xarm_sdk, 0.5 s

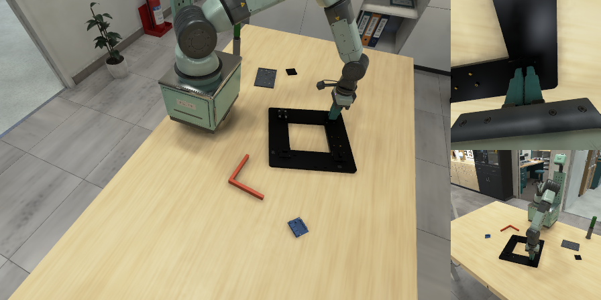R 485 183 40, 0 0 -100, -33 95 0, 7. Camera 394 -654 743, -26 55 -79, 91 42 -1
arm.set_servo_cartesian([484.8, 182.5, 39.7, -179.8, -0.1, -160.9])
arm.set_gripper_position(60)

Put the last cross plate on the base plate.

arm.set_servo_cartesian([484.9, 182.3, 37.0, -179.8, 0.0, -161.0])
arm.set_gripper_position(168)
